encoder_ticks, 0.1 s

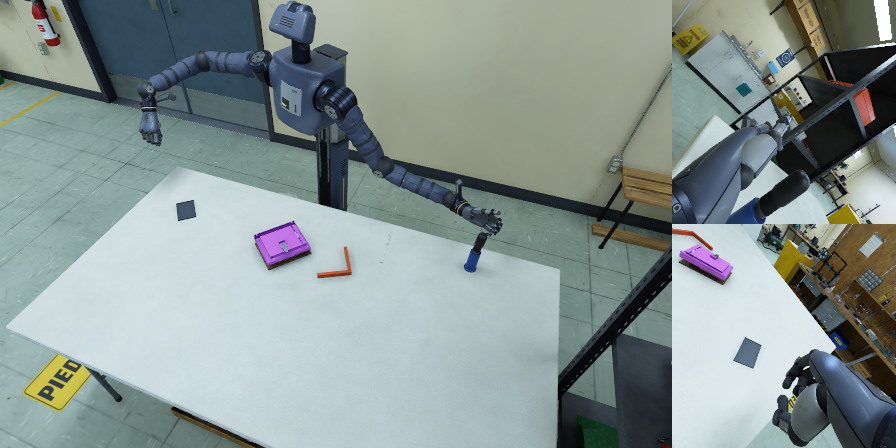R joints 65 73 -68 85 109 -60 -47, 538 -409 998, 0 0 -100, 64 76 0, 2, tips 18 35 107, 19 59 108, 6 43 74, -10 40 66, -21 39 60. L joints -19 24 108 53 123 -40 -22, -32 854 940, 82 56 9, 57 -82 -6, 0, tips 64 -96 80, 23 -81 105, 5 -84 111, -13 -78 106, -32 -69 91. Torso joints 747. Base. Camera 1104 1195 2042, -51 -49 -71, -69 72 0
2791,2884,1277,3020,3292,1362,1518,2,18,35,107,19,59,108,6,43,74,-10,40,66,-21,39,60,1830,2316,3273,2648,3450,1597,1792,0,64,-96,80,23,-81,105,5,-84,111,-13,-78,106,-32,-69,91,747,0,0,2048

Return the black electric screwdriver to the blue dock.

2793,2884,1277,3020,3292,1359,1519,2,17,35,107,19,59,108,6,43,74,-10,40,66,-21,39,59,1798,2282,3297,2657,3471,1560,1801,0,63,-96,80,23,-81,105,5,-84,111,-13,-79,106,-32,-69,91,745,0,0,2048
